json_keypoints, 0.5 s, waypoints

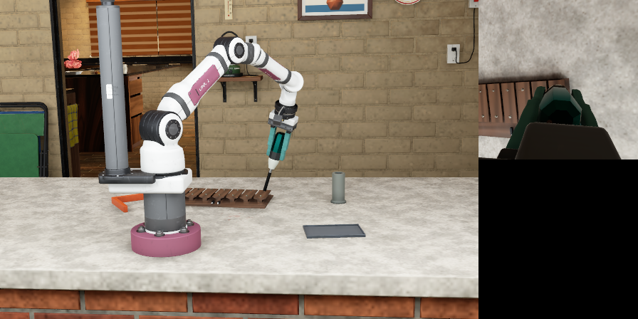R 486 -246 143, 30 21 -93, -26 -92 -29, 33. Camera -1460 -347 487, 98 11 -18, 11 -99 -2
{"arm": {"points": [450.7, -271.3, 254.5, 493.5, -221.4, 150.7, 479.4, -270.4, 135.0]}}

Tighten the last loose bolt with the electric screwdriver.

{"arm": {"points": [449.0, -296.0, 263.2, 488.7, -251.0, 158.8, 483.2, -269.0, 150.9]}}
